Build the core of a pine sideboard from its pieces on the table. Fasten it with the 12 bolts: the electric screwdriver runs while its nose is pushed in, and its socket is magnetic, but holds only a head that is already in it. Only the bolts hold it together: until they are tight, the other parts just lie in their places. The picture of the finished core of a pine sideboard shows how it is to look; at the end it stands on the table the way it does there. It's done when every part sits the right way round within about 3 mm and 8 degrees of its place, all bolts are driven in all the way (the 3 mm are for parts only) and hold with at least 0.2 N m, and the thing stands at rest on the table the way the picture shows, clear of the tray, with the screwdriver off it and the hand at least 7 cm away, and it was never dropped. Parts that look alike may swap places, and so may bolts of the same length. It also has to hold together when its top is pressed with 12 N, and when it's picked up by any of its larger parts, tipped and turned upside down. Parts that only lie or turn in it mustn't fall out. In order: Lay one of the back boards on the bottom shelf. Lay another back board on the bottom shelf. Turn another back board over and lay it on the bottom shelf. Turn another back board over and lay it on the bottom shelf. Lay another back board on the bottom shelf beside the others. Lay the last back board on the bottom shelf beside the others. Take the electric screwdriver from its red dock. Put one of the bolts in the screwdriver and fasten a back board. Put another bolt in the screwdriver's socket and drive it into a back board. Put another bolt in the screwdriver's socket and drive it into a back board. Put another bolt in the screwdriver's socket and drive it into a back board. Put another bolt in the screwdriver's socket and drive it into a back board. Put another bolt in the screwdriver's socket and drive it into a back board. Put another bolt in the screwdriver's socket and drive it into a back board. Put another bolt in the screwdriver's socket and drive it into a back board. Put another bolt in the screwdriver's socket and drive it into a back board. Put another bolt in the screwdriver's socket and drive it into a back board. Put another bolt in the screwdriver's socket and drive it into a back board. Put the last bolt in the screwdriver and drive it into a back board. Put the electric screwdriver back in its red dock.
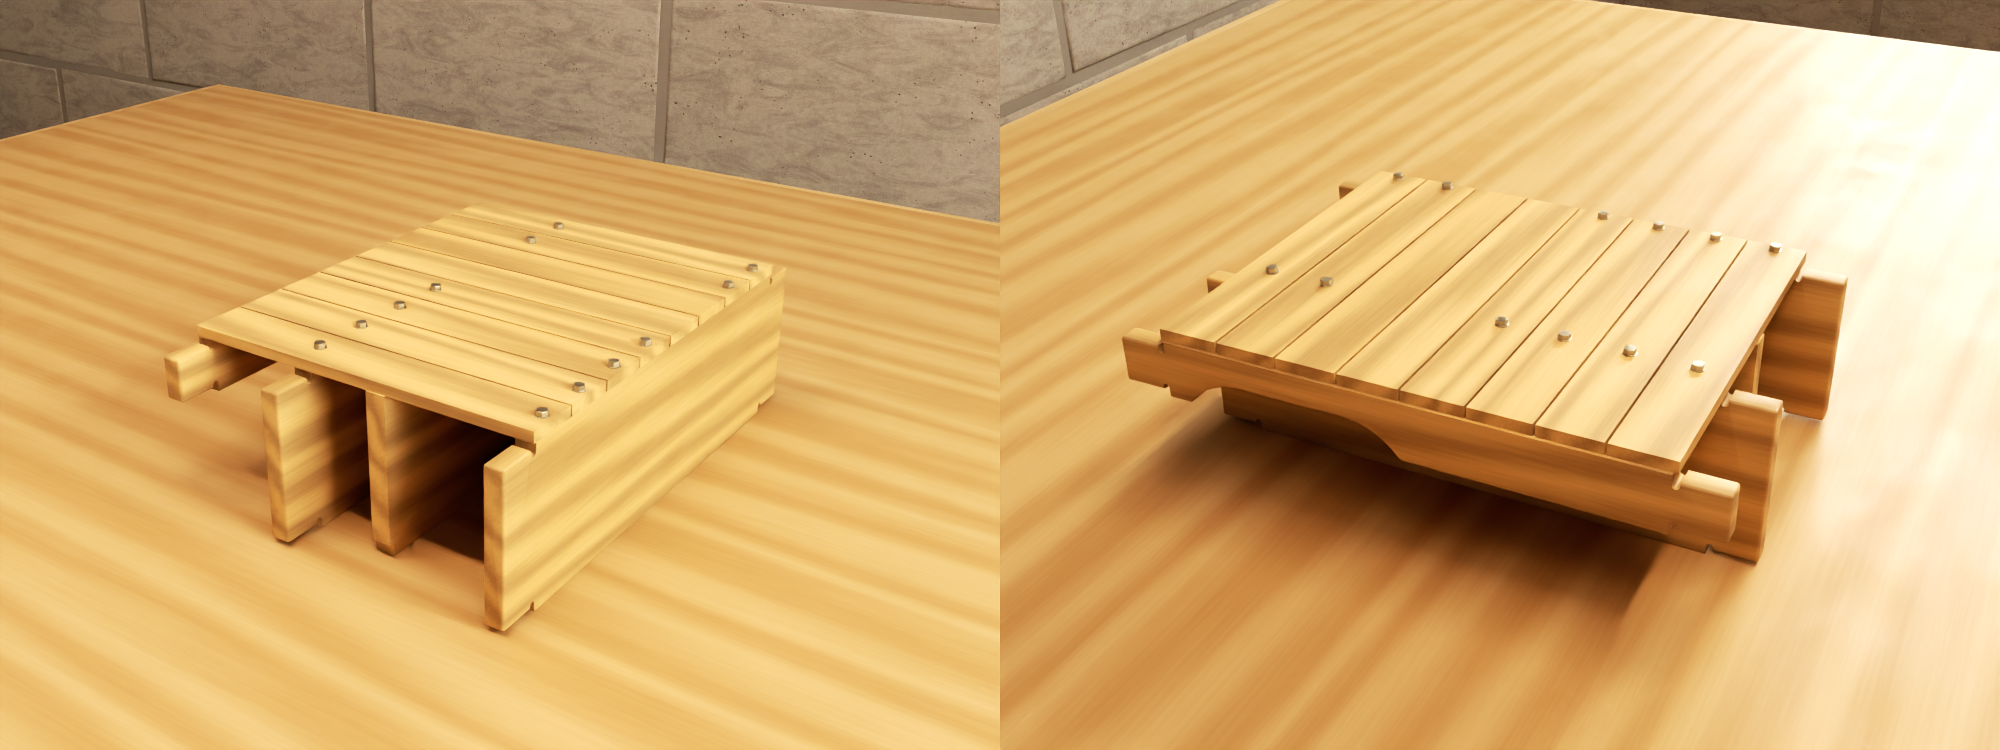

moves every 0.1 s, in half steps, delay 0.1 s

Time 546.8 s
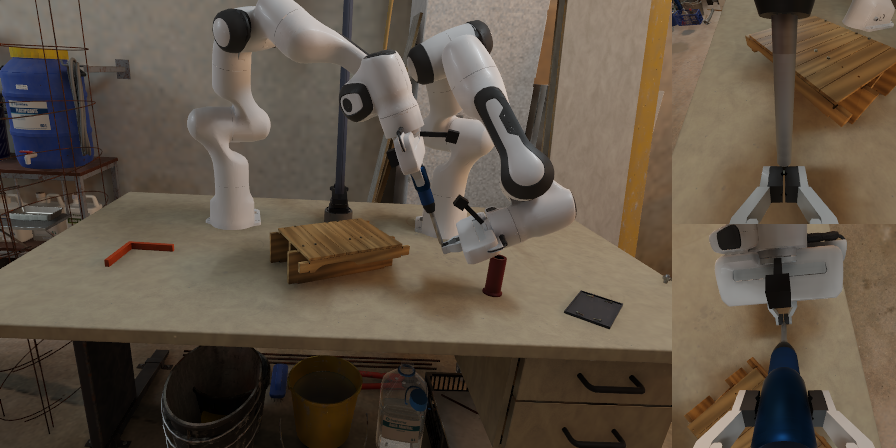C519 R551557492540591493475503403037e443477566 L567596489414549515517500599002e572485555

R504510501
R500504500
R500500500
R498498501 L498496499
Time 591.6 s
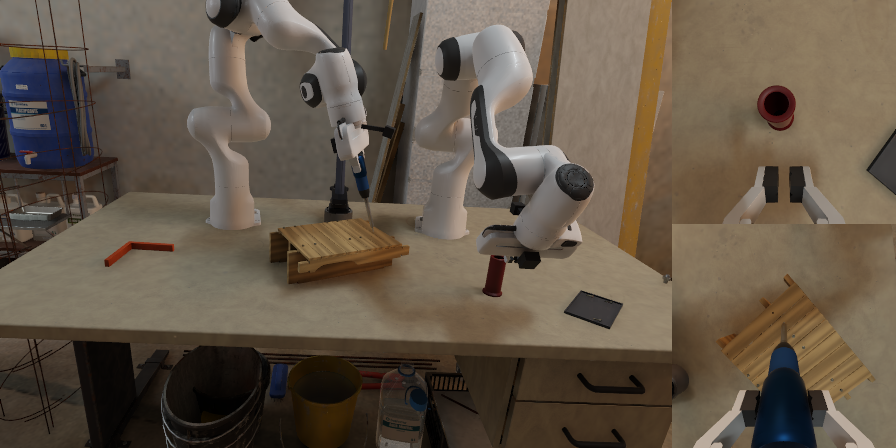C519 R517559525528596494474502403036e429463606 L609600481506582557599502487008e590486548

L550516485480566504503
L550518485481566508497
L552516484484566509500
L550516485485566511500
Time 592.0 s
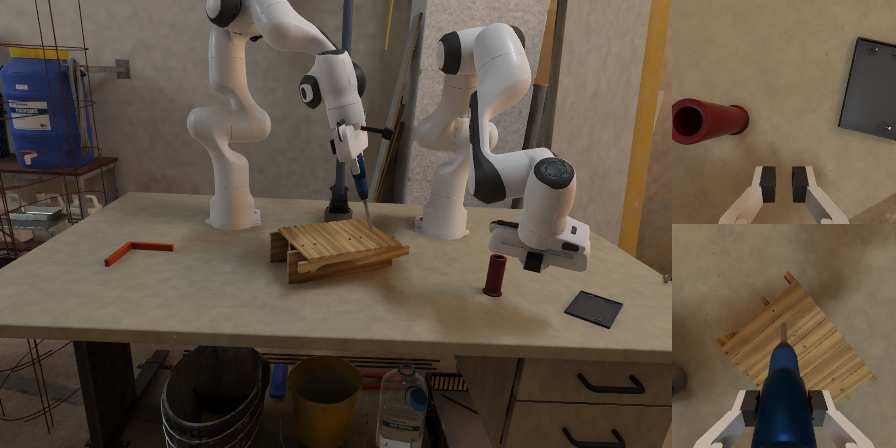C519 R517560525528596494474502403036e429463606 L621603478526589538581501442012e592482551

L547516483485566513500
L548518485488566514500
L546518486490566516500
L546518486491564517500
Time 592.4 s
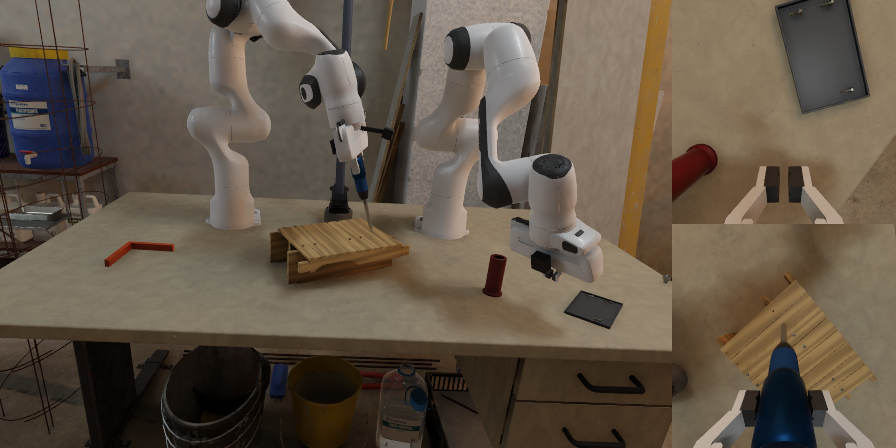C519 R517560525528596494474502403036e429463606 L631607474530594516544501410007e598480553

L546520486493564519500
L546520486496564520500
L546522486500564519500
L546522486500564519500
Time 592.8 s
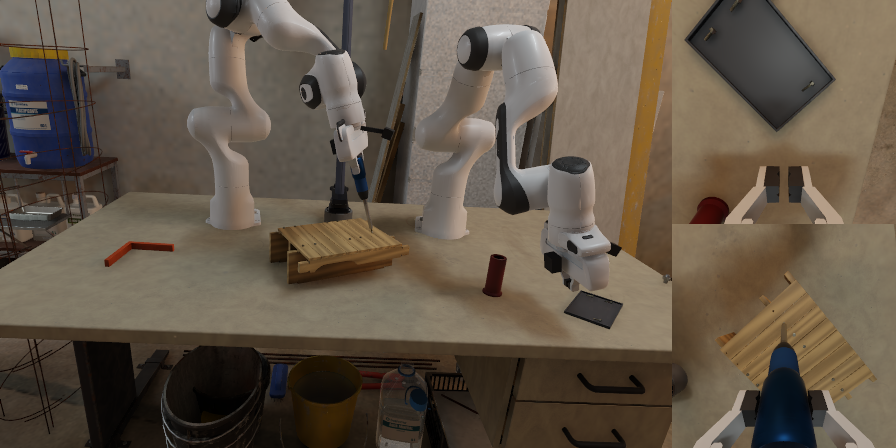C519 R517560525528596494474502403036e429463606 L641611471520598501497501400007e609482552

L543526489502564520500e561520494
L543526489506564519500
L535528491507560515500
L530528495506550513500
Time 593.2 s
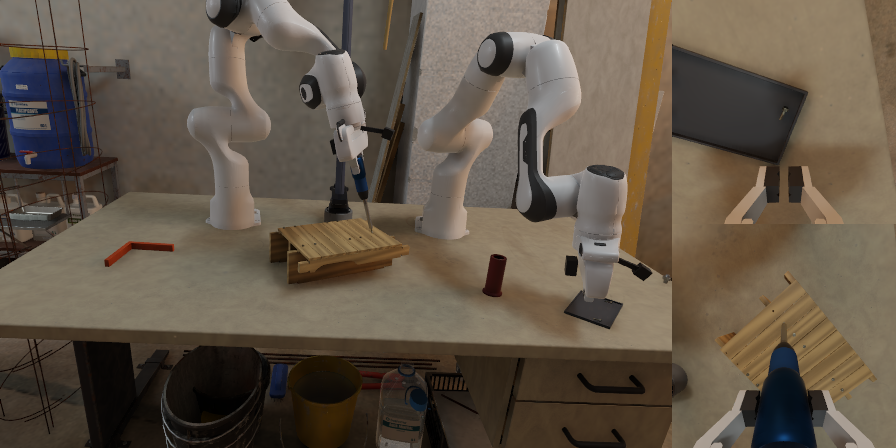C519 R517560525528596494474502403036e429463606 L650616468507600498450501413007e621487550

L518524497505536511500
L510516497502524508500
L501508498501512504500
L500504500
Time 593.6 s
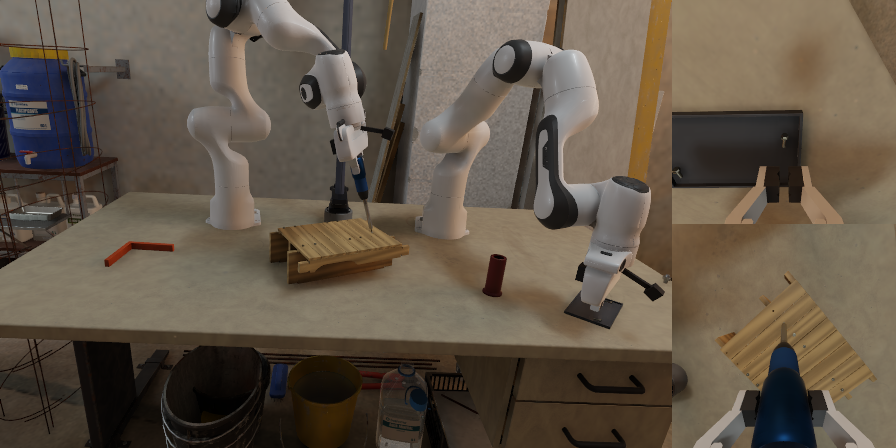C519 R517560525528596494474502403036e429463606 L653620468500600500430500429007e627491550

hold
hold
hold
hold
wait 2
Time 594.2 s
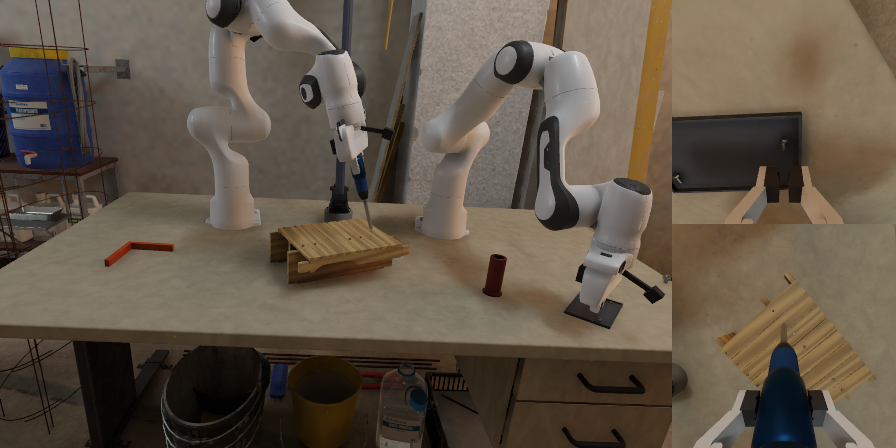C519 R517560525528596494474502403036e429463605 L653621468500600501430500429007e627491550

hold
hold
hold
hold
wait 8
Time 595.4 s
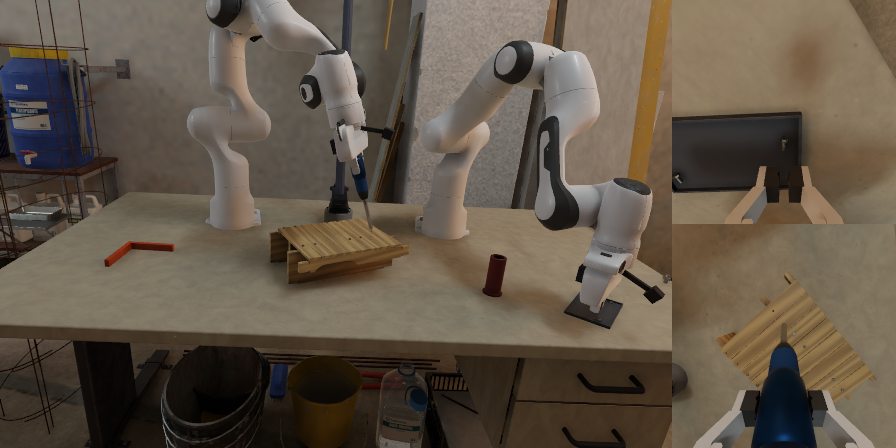C519 R517560525528596494474502403036e429463606 L653621468500600501430500429007e627491550

hold
hold
hold
hold
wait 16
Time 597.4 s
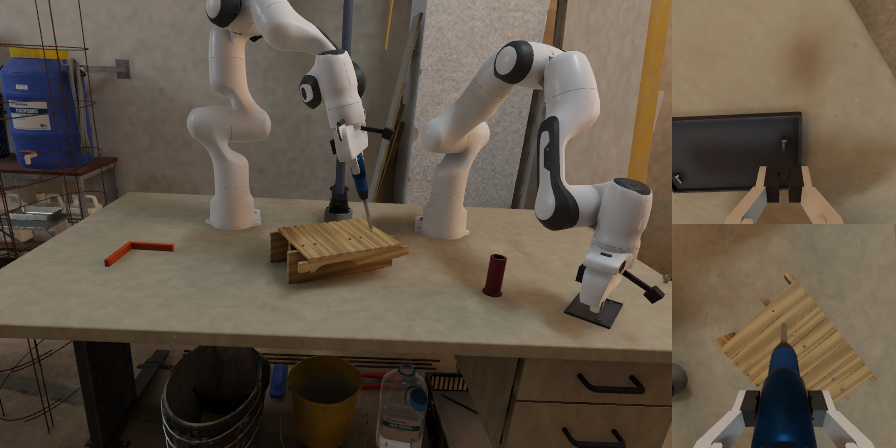C519 R517560525528596494474502403036e429463606 L653621468500600501430500429007e627491550

R500500500 L500500500498500501500
R500504500 L500502500497500503500
R498508501 L501508502492500507500
R498508501 L501512502489500512500
R500508500 L500514500488500514500
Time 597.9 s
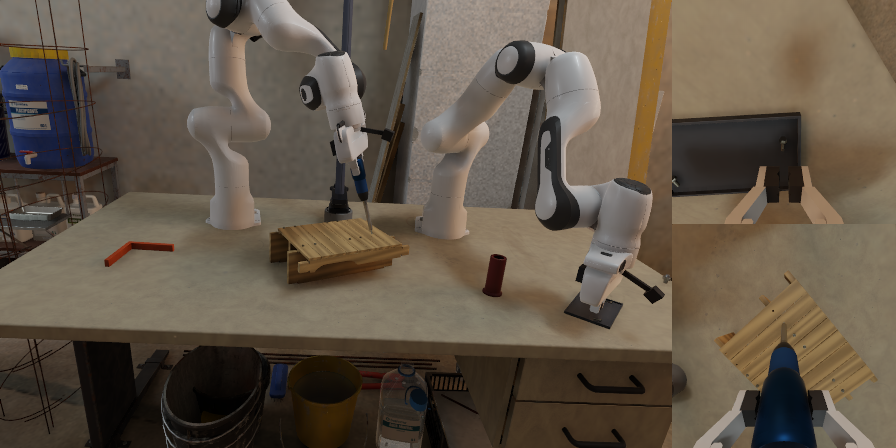C519 R517561525528596494474502403036e429463605 L653622468496600497430495429007e630492551

R500506500 L499512498489500512500
L500512500492500507500
R498500501 L500510500
R496500499 L500510500
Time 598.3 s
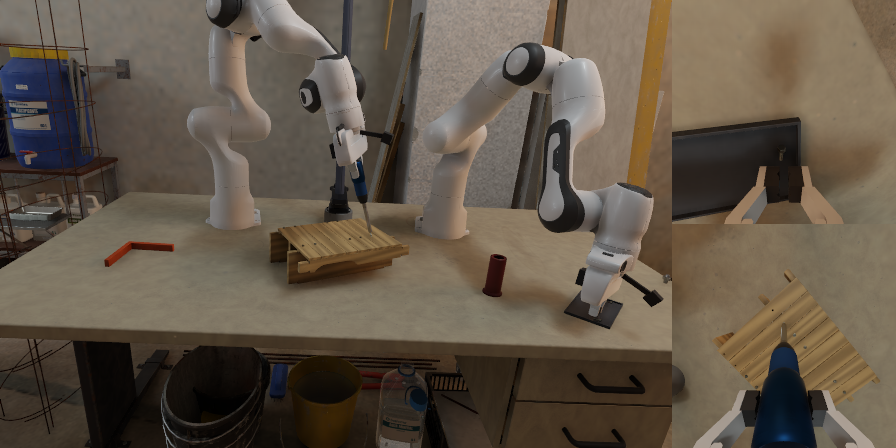C519 R517562525528596494474502403036e429463604 L653624468489599490430485430007e635494552

R494500500 L500508500
R502498499502500506500 L500506500
R514496498502500512500 L500506500
R524496497504500520500
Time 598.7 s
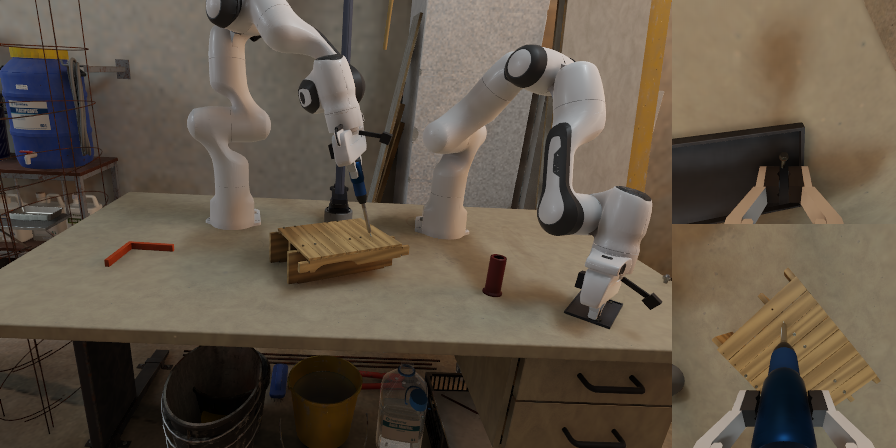C519 R517562525526596495475502403036e430464603 L653626468489599489430485430007e635495551

R532496494505500524500
R538498493506500525500 L500500500
R538498493506500525500 L500502500
R531500493505500522500
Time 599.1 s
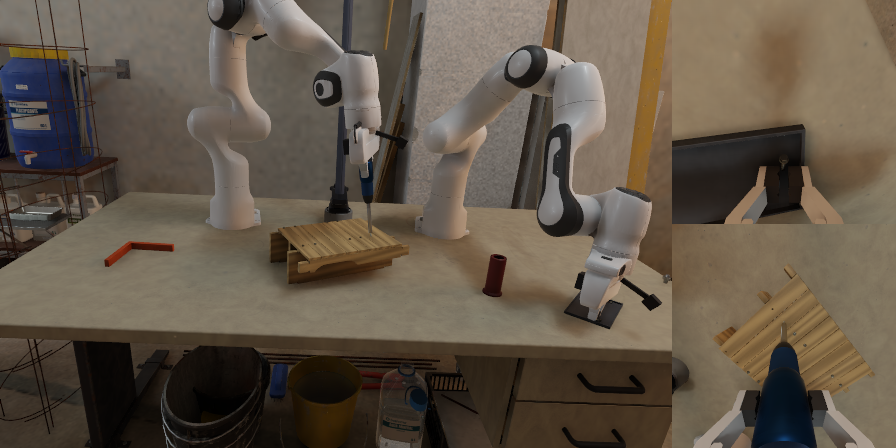C519 R524562523509600498474501404036e434465591 L653626468489599489430485430007e635495551

R522500495502500514500
R511500496502500506500 L502500501
L506500505
hold
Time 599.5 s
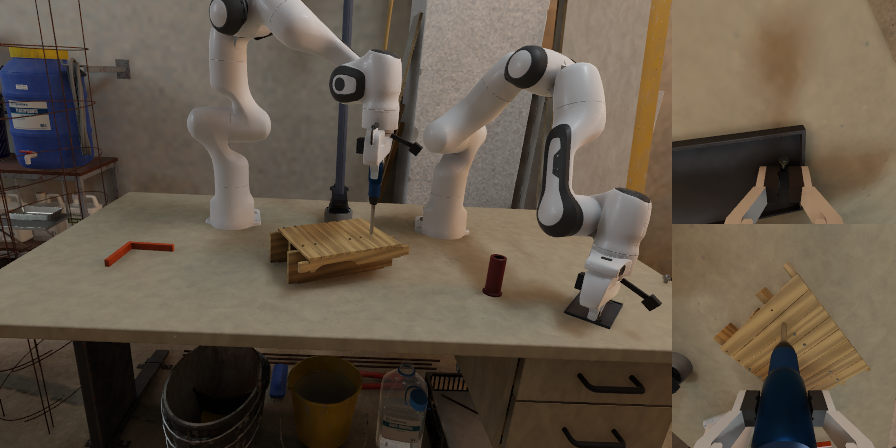C519 R528562522500600500474500404036e436467585 L653626468489599489430485430006e635495551

hold
L500502500503500497500
L500502500510500491500
L499502498515500487500
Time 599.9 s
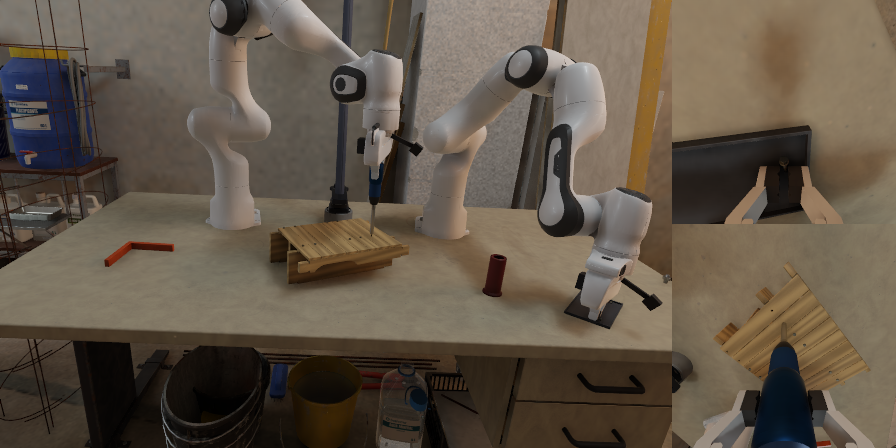C519 R528562523500600500474500404036e436467585 L654627468491599491430487430006e633495550

L499502498514500485500
L500500500511500488500
hold
hold
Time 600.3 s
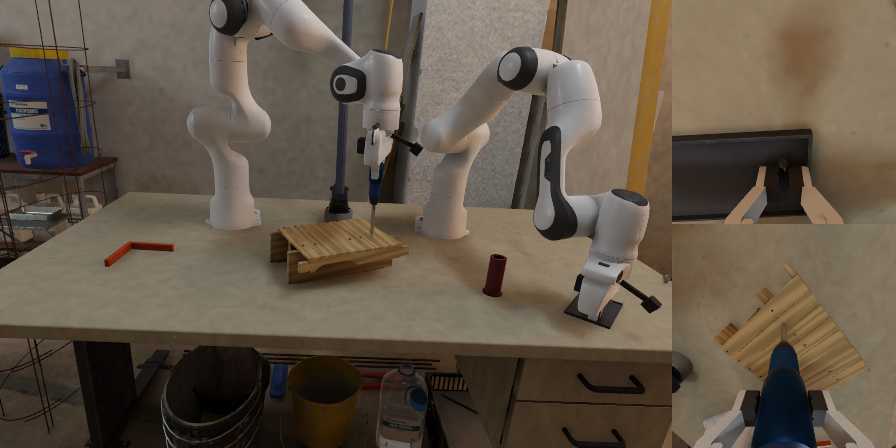C519 R528562523500600500474500404036e436467585 L654627469500600501430500429007e628495547

R500498500
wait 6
L500500500500500500493
hold
hold
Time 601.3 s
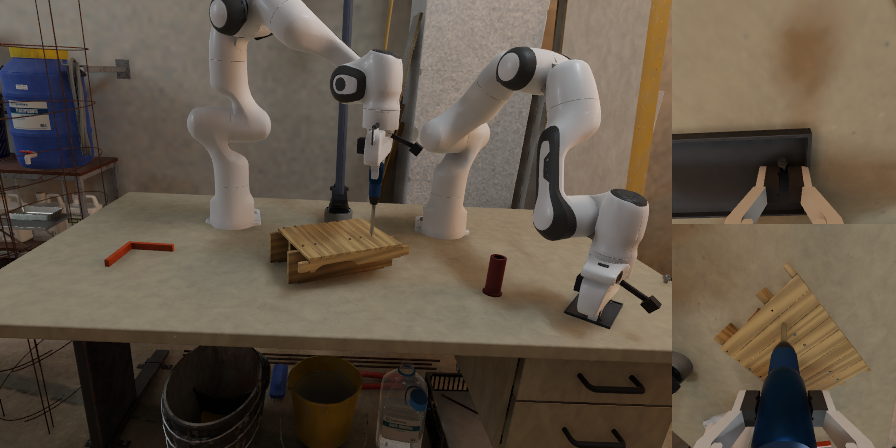C519 R528562523500600500474500404036e436467585 L654627468500600501429500429007e628495547

hold
hold
hold
hold
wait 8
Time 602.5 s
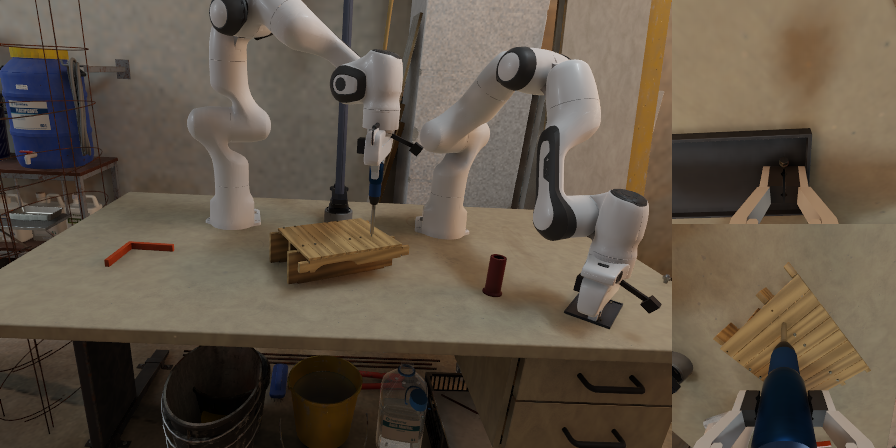C519 R528562523500600500474500404036e436467585 L654627468500600501429500429002e628495547

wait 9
L500498500
R500502500 L500490500
R500506500 L500478500499498498500
R500508500 L492466500496484495500
R500508500 L482462503493468492500
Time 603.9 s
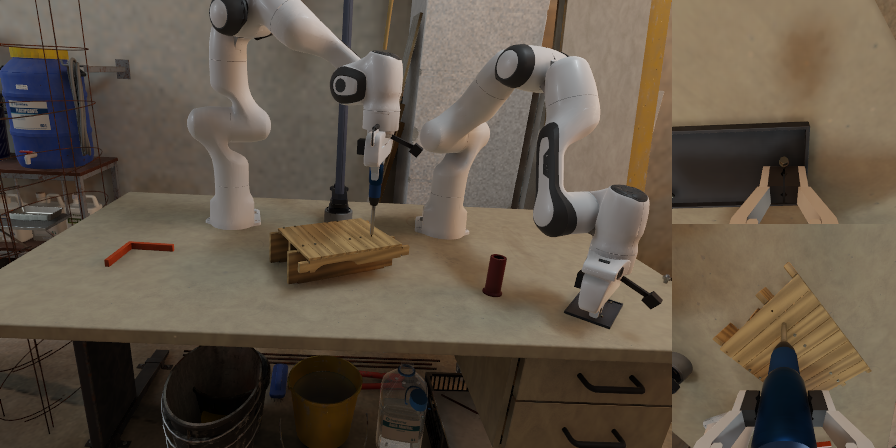C519 R528562523500600500474500404036e436467585 L653623468501600499433500426002e626492549

R500512500 L473464506491452486500
R500512500 L463468509491442484500
L455472510492438480500
L453474510495438478500
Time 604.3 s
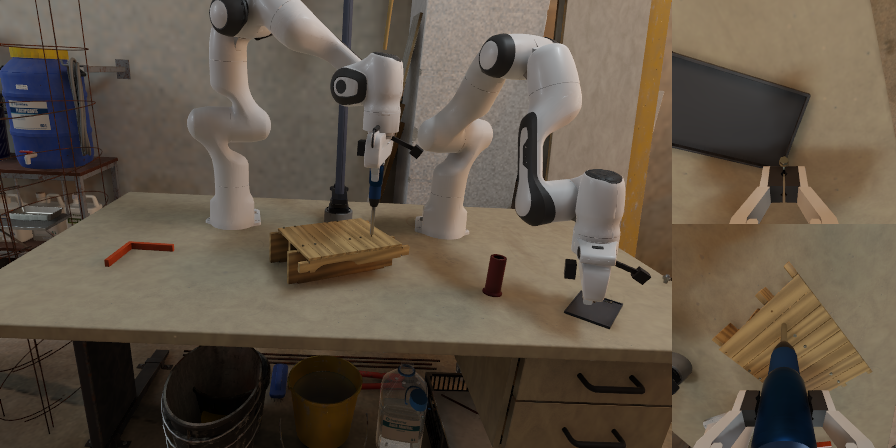C519 R528563522500600501474500404036e436467584 L646615470514599495469500405002e613485550

L449478511497438478500
L450480515499438477500
R500510500 L450482515503438476500e423494502
L450484515508438477500
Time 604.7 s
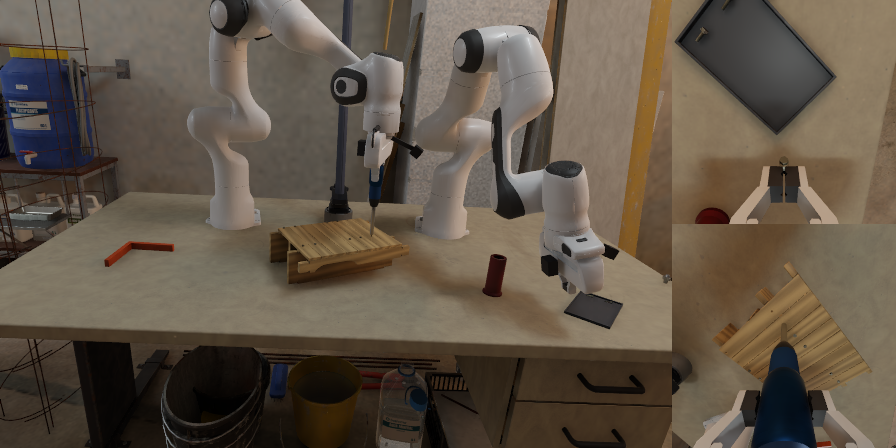C519 R528563522500600501474500404036e437467584 L635611473529596505516500401002e597482551

L446484516510436478500
L447484518510436478500
L446484516513438479500
L446486516518438482500
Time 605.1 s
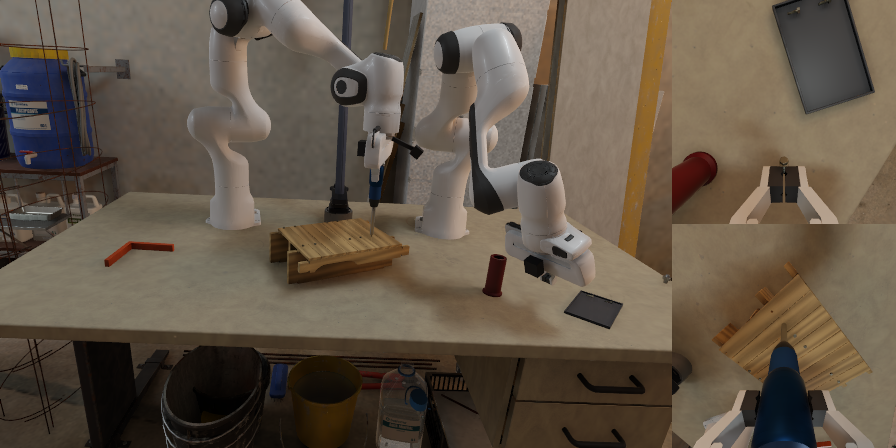C519 R528564522500600501474501404036e437467584 L624607477536589527560499420002e587483551

L446486516518436484500
R500510500 L445486517519436486500
L444486515522436489500
L442488516523436493500
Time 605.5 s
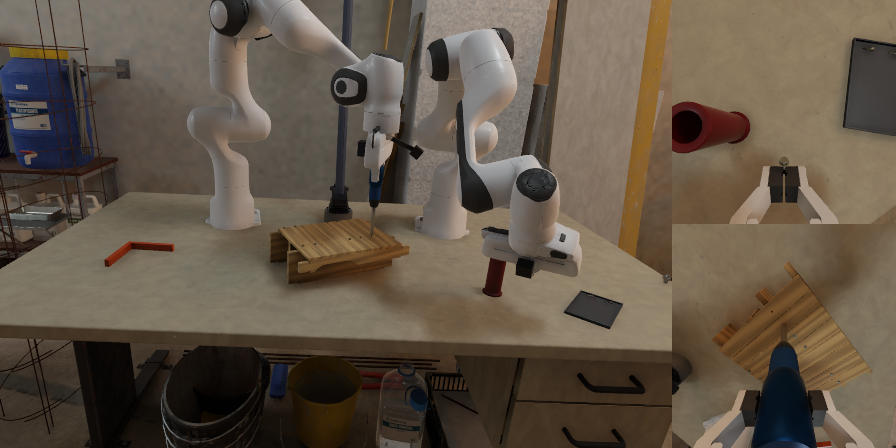C519 R528564522500600501474501404036e437468584 L613604480526581553590499457002e583488547

L443488518524436495500
L442486516525436499500
L442486516525436501500e504530474
R498510501 L444486515524436503500
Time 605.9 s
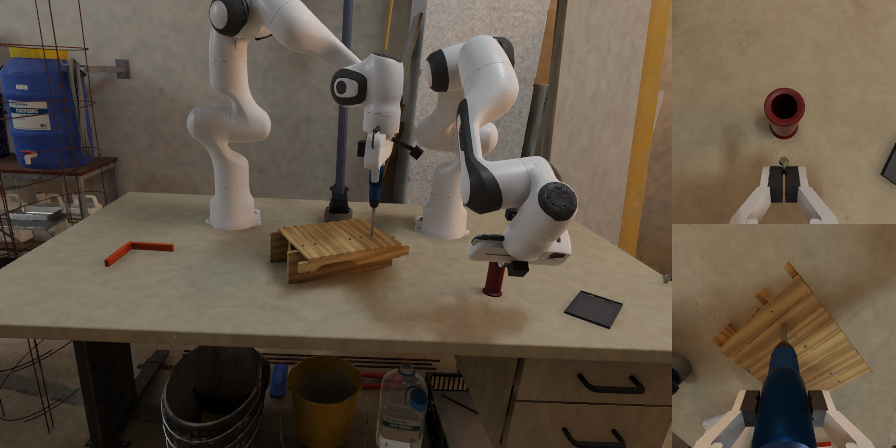C519 R528564522500600501474501404036e437468584 L600601484498570571600499503002e583494541

L441486514523436508500
L443486511522434510500
L441488512522434512500
L442486509519434515500
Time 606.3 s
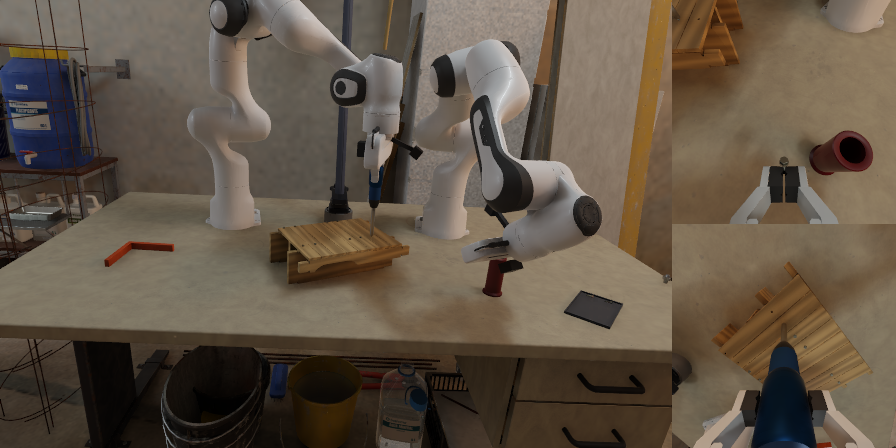C519 R528564522500600501474501404036e436467584 L588598487461558571587499549002e587495540

L442488509517434516500
R501510502 L444488509516434518500
L442490509512436519500
L444490507510436520500e505466530
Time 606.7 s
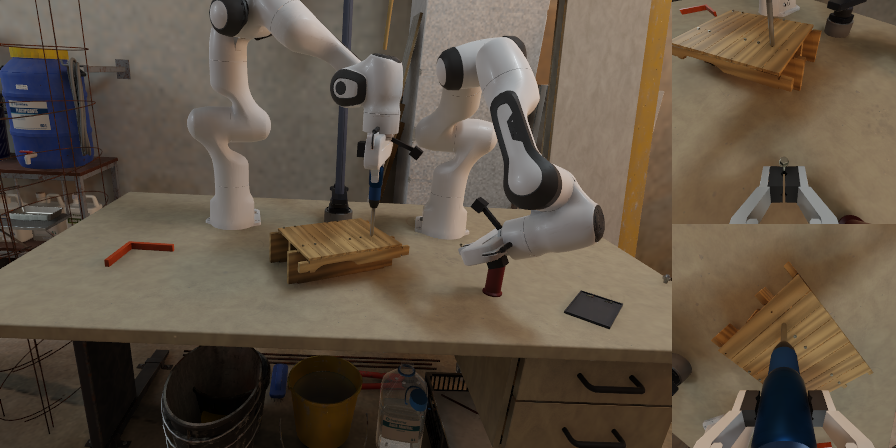C519 R528564523500600500474500404036e437467584 L575596489425544550555499584002e591490544

L450494507508442519500
L460500506505450517500
R500510500 L476506503504464511500
L487508500502478506500
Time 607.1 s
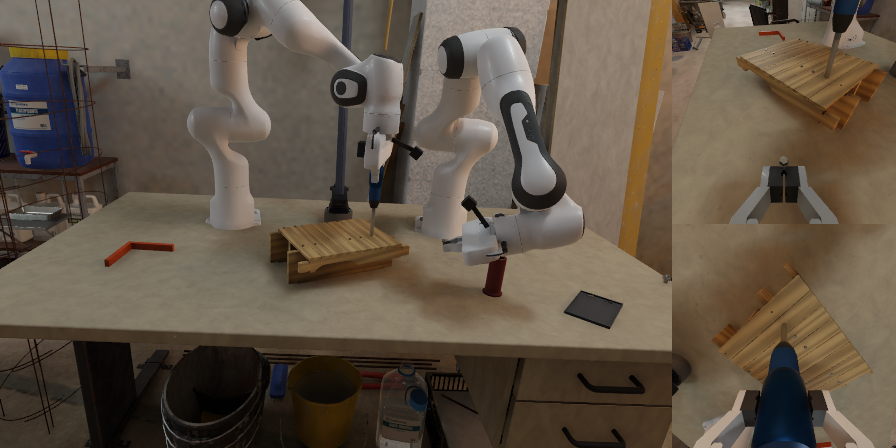C519 R528564523500600500474500404036e437468584 L566595490408532521522499598002e591485549

L496506499499490504500
hold
L500502500500500500500
hold
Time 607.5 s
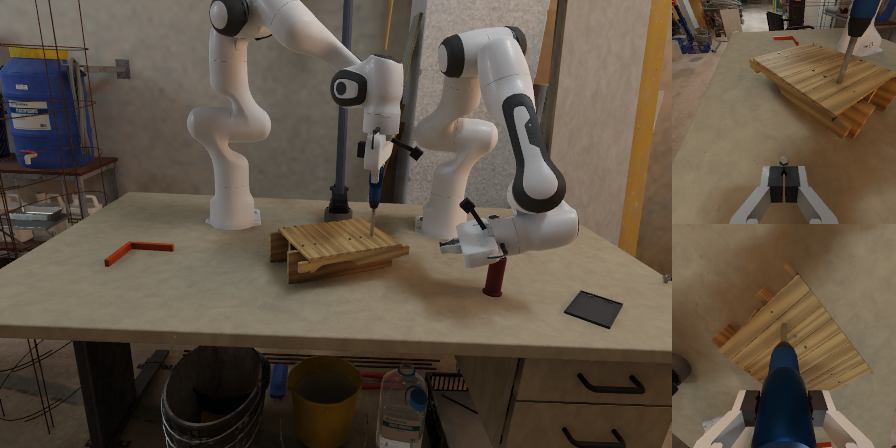C519 R528564523500600500474500404036e437468584 L566596490406531517517500598002e591485549

R500510500
hold
hold
hold
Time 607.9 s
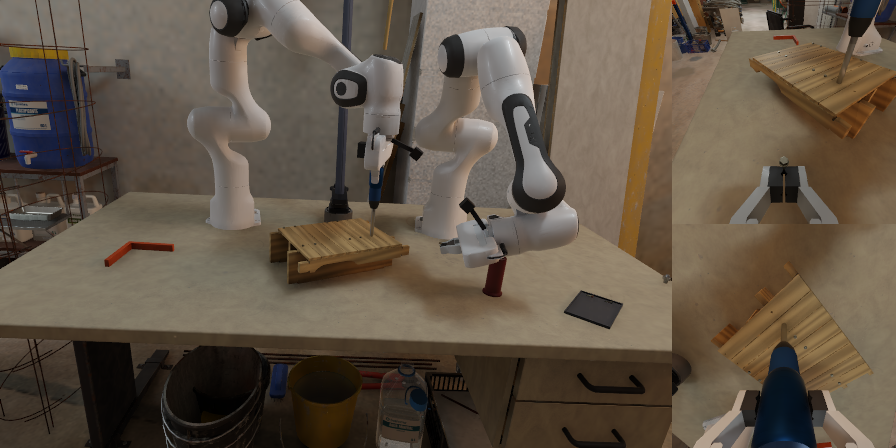C519 R528565522500600501474500404036e437468584 L566596489406531517517500598002e591485549

hold
hold
hold
hold
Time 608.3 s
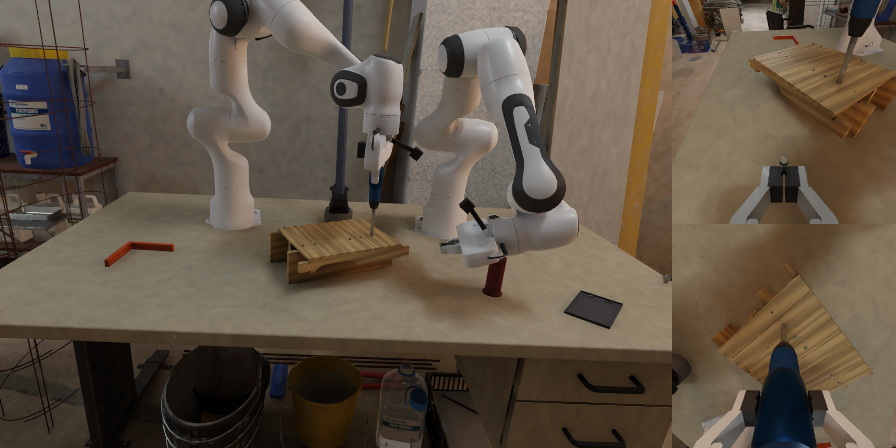C519 R528565522500600501475500403036e437468584 L566596489406531517518500598002e591485549

hold
hold
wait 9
R498502494503500497500
R496496487509498495500
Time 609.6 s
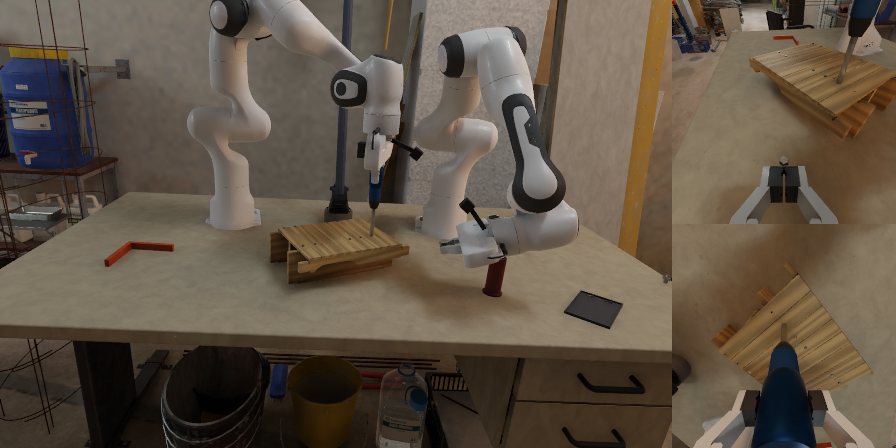C519 R528564522500600501474501404036e437468583 L566596489406531517518500598002e591485549

R491500471521500494500
R488506460529500491500
R485510450534502489500
R487512450533502490500e492530425
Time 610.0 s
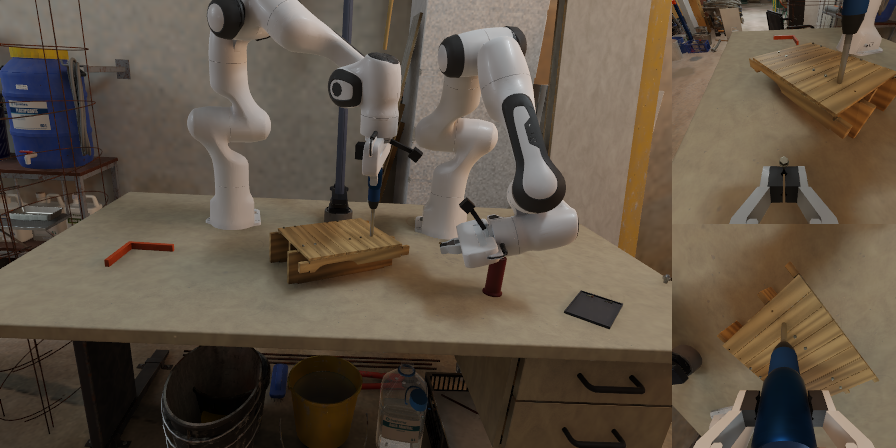C519 R526564516505598519475519405036e436471574 L566596490406531517517500598002e591485549

R489512457529502491500
R490510467521500494500
R496496480510500497500
R499480490
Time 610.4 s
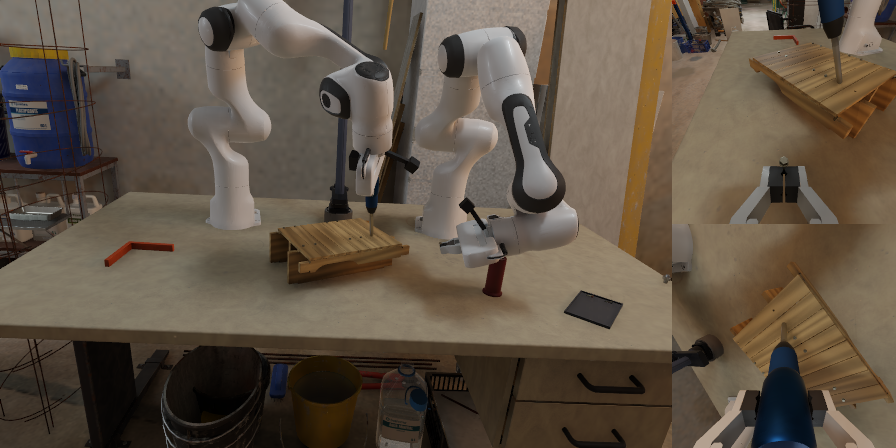C519 R524566508510592539476540411036e435476562 L566596490406531517517500598002e591485549

R514460490489502493500
R530448481479504486500
R556448464466506479500
R580456453456508474500
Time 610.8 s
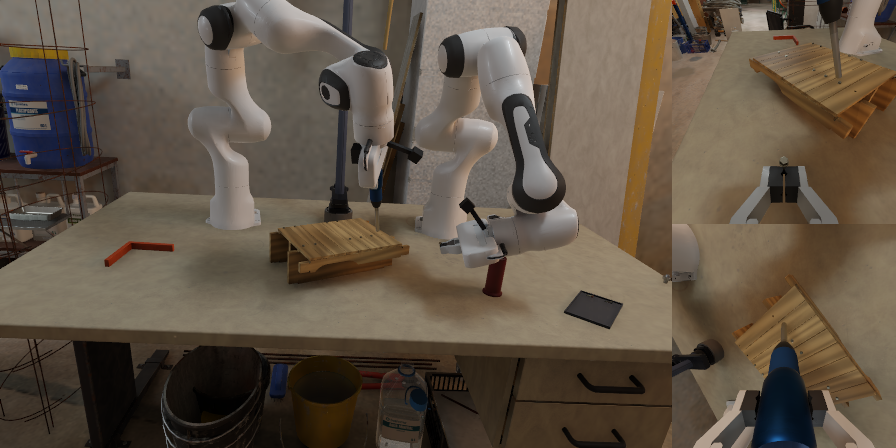C519 R529558504518594528477532408036e435474567 L566596489406531517518500598002e591485549

R583466451456508472500
R576472454460508472500
R554486465470506478500
R533498479481502485500
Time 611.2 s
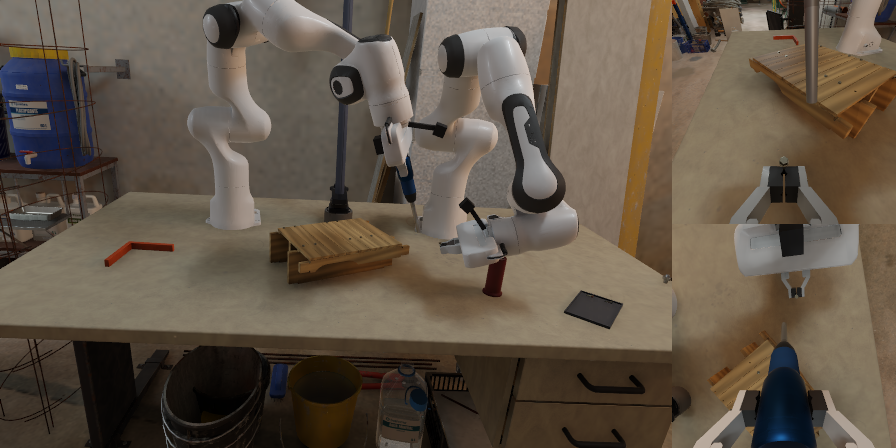C519 R545551494536593499475508403036e438474567 L566596489406531517518500598002e591485549

R516502491
R505502496497502497500
hold
hold
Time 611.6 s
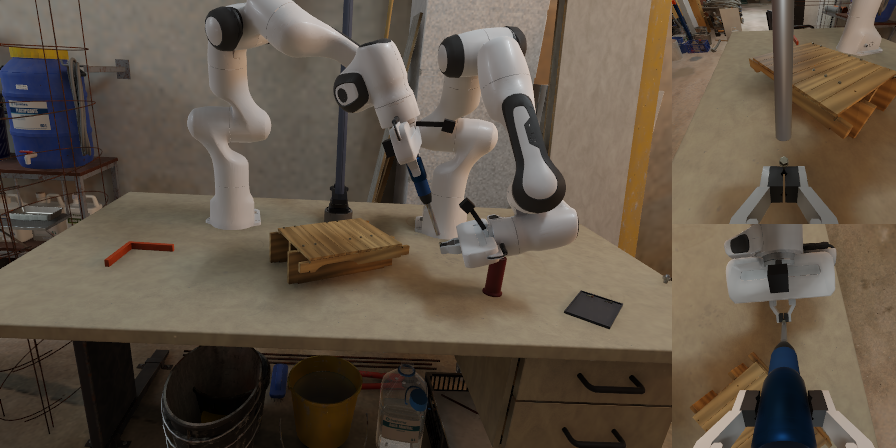C519 R548552492541591492474503403036e438475567 L566596490406531517517500598002e591485549

hold
hold
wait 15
R500504500
R499512502
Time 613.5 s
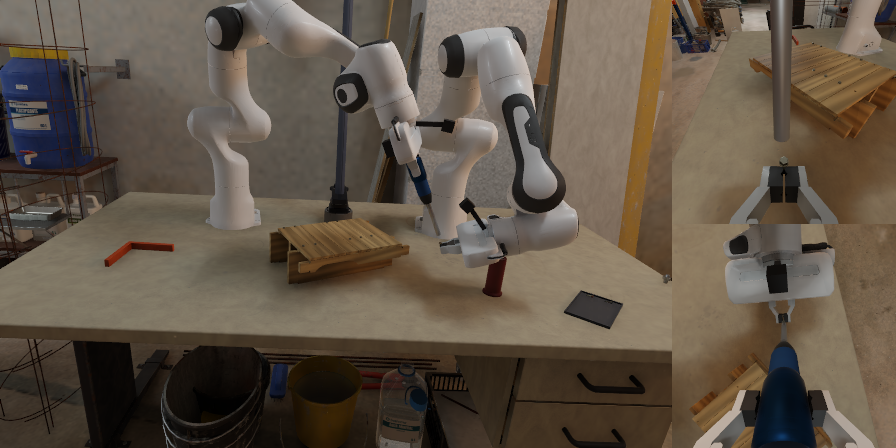C519 R548552492541591492474503403036e438475566 L566596490406531517517500598002e591485549

R501518502
R502520501
R504516499 L500498500
R504510501
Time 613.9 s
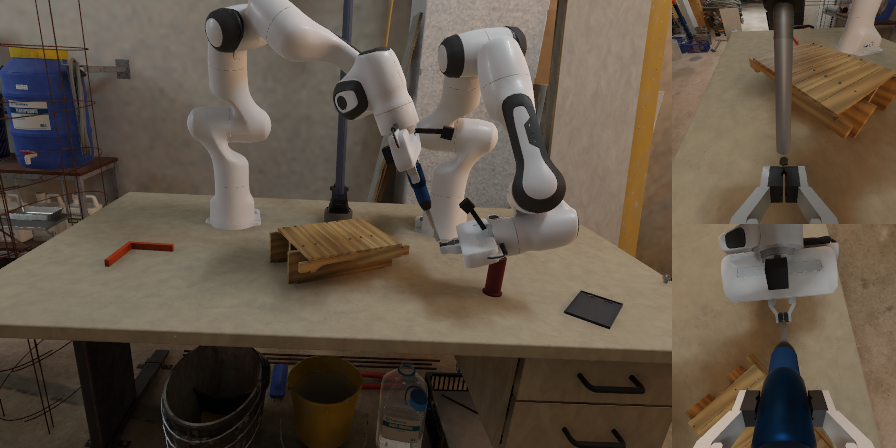C519 R549556493541591492474503403036e439476565 L566596490406531517517500598002e591484549

R504504499
R504502499
R504502499 L500498500
R504502501
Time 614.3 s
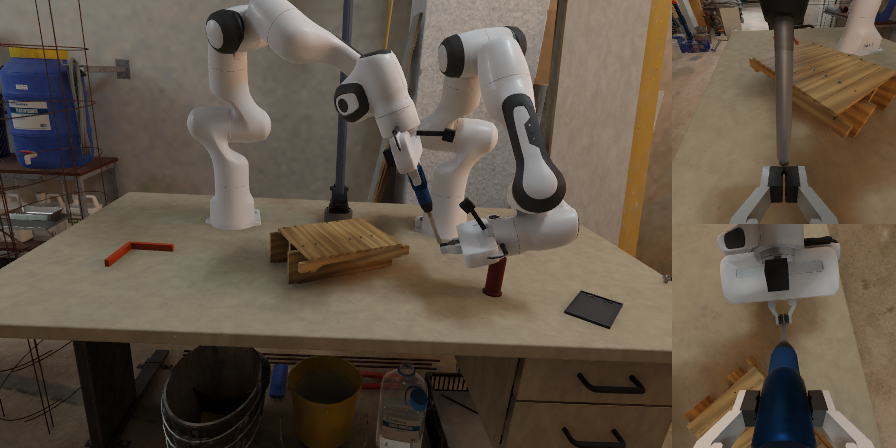C519 R549557492541591493474504403036e439477564 L566596489406531517517500598002e591485549

R504502501
R504502499
L500498500498500494500
R502504499 L500498500497500484500
